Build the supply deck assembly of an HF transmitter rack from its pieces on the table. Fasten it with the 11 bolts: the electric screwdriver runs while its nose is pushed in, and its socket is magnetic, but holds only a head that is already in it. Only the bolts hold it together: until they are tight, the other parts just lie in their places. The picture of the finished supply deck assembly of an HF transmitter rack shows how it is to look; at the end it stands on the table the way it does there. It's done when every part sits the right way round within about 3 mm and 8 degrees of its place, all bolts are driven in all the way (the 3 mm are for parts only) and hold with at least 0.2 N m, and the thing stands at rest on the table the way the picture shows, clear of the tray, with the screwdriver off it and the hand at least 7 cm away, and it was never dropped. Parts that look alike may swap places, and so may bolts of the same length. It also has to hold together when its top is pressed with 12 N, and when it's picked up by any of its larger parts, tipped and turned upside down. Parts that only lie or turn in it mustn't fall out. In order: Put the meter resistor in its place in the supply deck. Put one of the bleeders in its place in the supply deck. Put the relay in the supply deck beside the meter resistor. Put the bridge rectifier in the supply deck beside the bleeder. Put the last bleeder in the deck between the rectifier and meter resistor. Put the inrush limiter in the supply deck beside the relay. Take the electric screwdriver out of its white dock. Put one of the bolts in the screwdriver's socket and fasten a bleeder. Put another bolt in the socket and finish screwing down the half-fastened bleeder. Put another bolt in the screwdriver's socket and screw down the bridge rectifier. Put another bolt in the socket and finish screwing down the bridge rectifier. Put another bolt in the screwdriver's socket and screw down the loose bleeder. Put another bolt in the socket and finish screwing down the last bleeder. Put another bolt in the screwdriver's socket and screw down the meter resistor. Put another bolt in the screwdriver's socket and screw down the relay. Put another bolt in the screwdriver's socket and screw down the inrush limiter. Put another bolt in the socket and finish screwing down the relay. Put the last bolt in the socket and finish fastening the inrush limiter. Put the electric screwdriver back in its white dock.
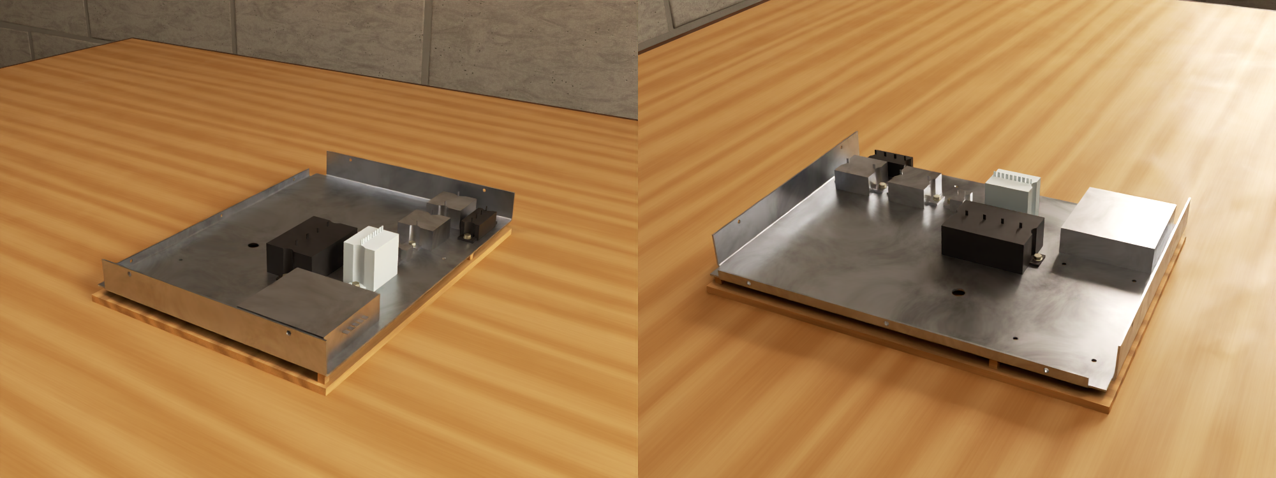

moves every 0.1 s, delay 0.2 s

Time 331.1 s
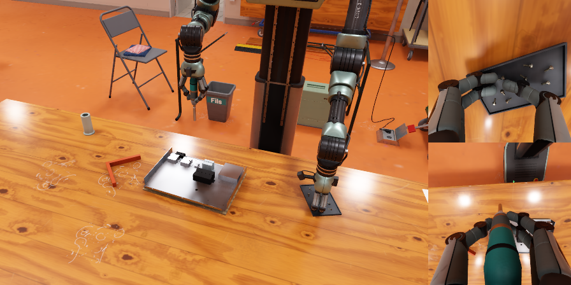C535 R481653542500600500595500468020t500482645i512519646m488517646e492594621 L588708454500600500530500595007t500513629i512489630m488489631e609606518

hold
hold
Li500499500
hold
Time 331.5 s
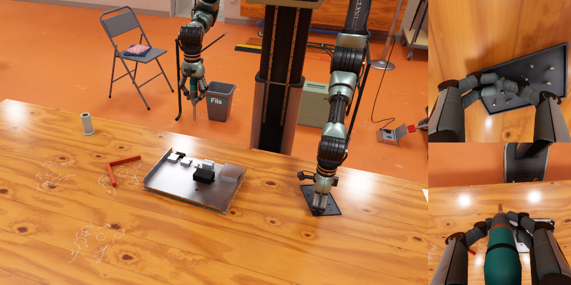C535 R481653542501600500595500468020t500482645i512519646m488517646e492594621 L588708455500600500530500595007t500513629i512489630m488489631e609606518

L501500502
hold
Lt500495500i500504500m500505500
L501500501
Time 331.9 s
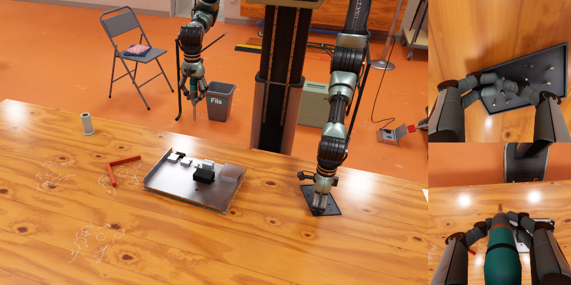C535 R481653542501600500595500468020t500482645i512519646m488517646e492594621 L588708455500600500530500595007t500513629i512488630m488489630e609606518

Li500505500m500505500
Lt500496500i500505500m500504500
Lt500501500i500501500m500501500
Lt500498499i500501499m500502499
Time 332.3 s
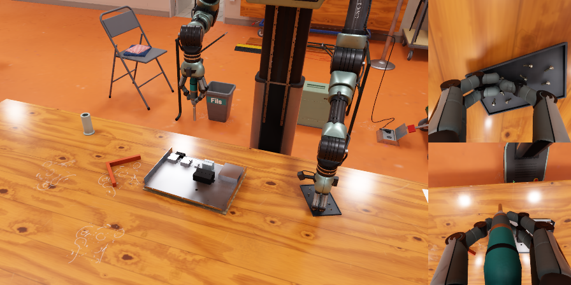C535 R481653542501600500595500468020t500482645i512519646m488517646e492594621 L588708455500600500530500595000t500508629i512493630m488494630e609606518

Lt500496498i500503499m500503499
Li500503499m500504499
Lm500503499
Lt500499500i500501500m500502500
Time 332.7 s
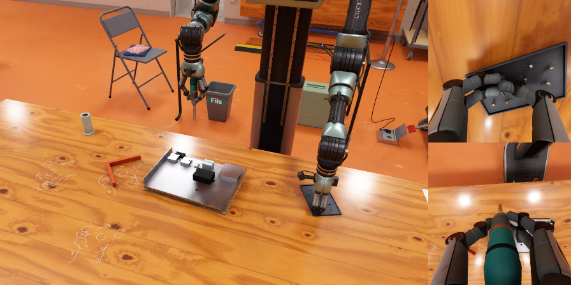C535 R481653542501600500595500468020t500482645i512519646m488517646e492594621 L588708455500600500530500595000t500505628i512495629m488496630e609606518

hold
Lt500498499
Lm500502499
hold
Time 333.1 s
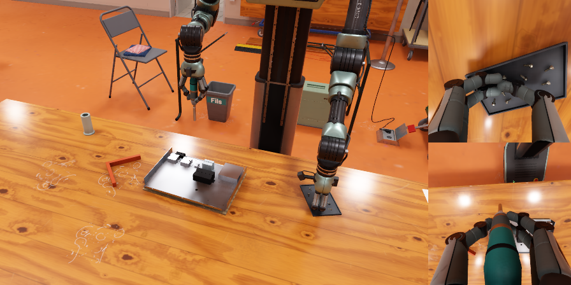C535 R481653542501600500595500468020t500482645i512519646m488517646e492594621 L588708455500600500530500595000t500505629i512496630m488497630e609606518

hold
hold
hold
hold
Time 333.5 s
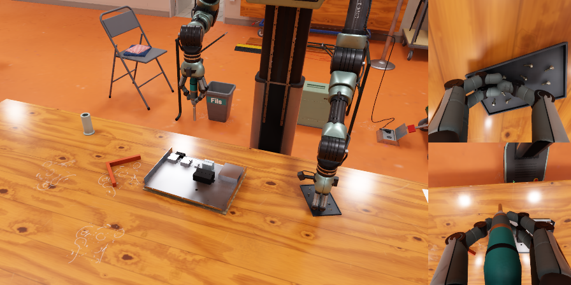C535 R481653542500600500595500468020t500482645i512519646m488517646e492594621 L588708455500600500530500595000t500505629i512496630m488497630e609606518

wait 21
R501498500500501500500
R502497494500506499500 L501494501
R504496487500513497500 L500487501
R507495478500520494500 L501480501
R508495472500526493500 L500475500
R509494468500530492500 L497471499501498501500
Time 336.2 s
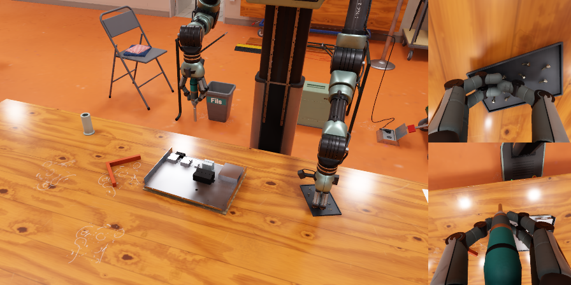C535 R482652538504600500590497456020t500482645i512519646m488517646e493598615 L588705455500600500530500595000t500505629i512496630m488497630e610607522

R509493466501532491500 L492469497502496503500
R509493465502532490500 L484474495503492506500
R509493466503531489500 L476481493505488509500
R508493466504531489500 L471484492506486511500
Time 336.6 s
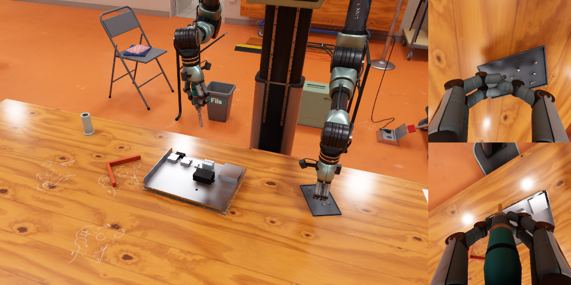C535 R486650524515599497560488421020t500482645i512519646m488517646e494605600 L585693454497600501526499597000t500505629i512496630m488497630e611607524

R508493465504532489500 L470484492507485511500
R509493466505531488500 L470484492507485511500
R509492466506530487500 L470484492507485511500
R509492465507530487500 L471484493508485510500
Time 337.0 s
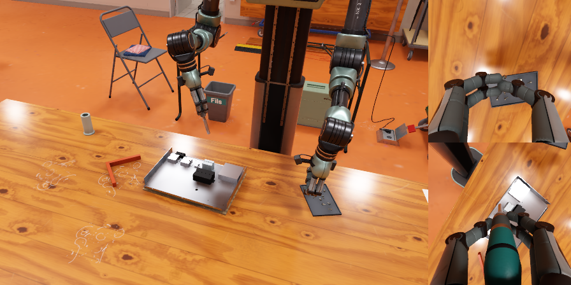C535 R489648510527596493523487403020t500482645i512519646m488517646e493607590 L574687451484598507508494599000t500505629i512496630m488497630e609606519

R509492465508529487500 L471484492509486510500
R509492464509529486500 L470484492509486510500
R509493464510528485500 L471485492509486510500
R510493464511528485500 L471484493510487510500
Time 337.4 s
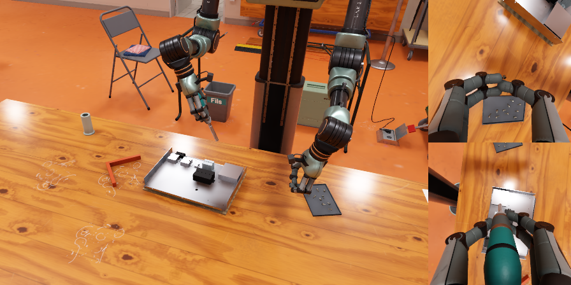C535 R493645493543589488472500404019t500482645i512519646m488517646e491608573 L559680447465593514486480597000t500505629i512496630m488497630e605603511

R510493464512527484500 L471483493510487509500
R509493464513526484500 L474485493510489508500
R509493463514525483500 L476488494509490507500
R510493462515525483500 L481490496507492506500
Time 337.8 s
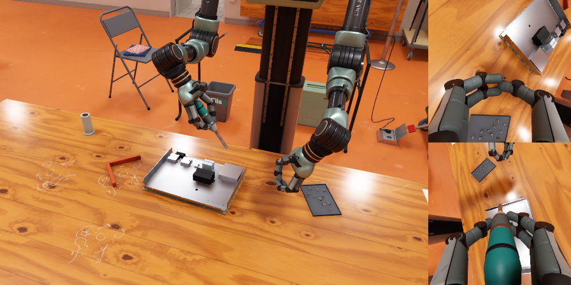C535 R498642477557581483440526424019t500482645i512519646m488517646e490606560 L546673444450585518471464589000t500505629i512496630m488497630e601600504

R511494463516523483500 L486493498505494505500
R515498467514519485500 L493495499503497503500
R518503471512515488500 L497497500502498502500
R518507481507510492500 L499497501
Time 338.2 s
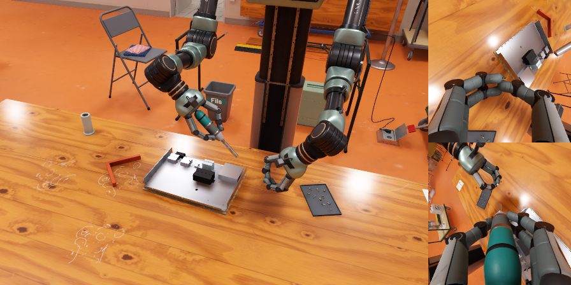C535 R502640460569569478430557457019t500482645i512519646m488517646e489602547 L538670442441578521466453581000t500505629i512496630m488497630e599598501

R515508491 L500498501
R509506498 L499498502
R504502501 L499498502
R501500501500500501500 L499498501501499501500
